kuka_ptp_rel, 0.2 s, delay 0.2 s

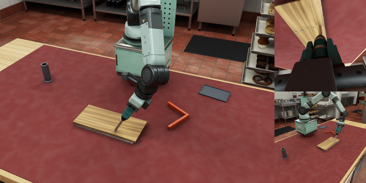R joints -28 50 1 93 -31 56 -39, 462 121 154, -1 -47 -88, 100 -1 0, 32. Camera 1157 458 811, -74 -32 -59, -39 92 -1

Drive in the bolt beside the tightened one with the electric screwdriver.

PTP_REL {A1 8.16, A2 -5.18, A3 3.81, A4 6.46, A5 3.66, A6 -7.11, A7 -6.67}
GRIP(0.5)
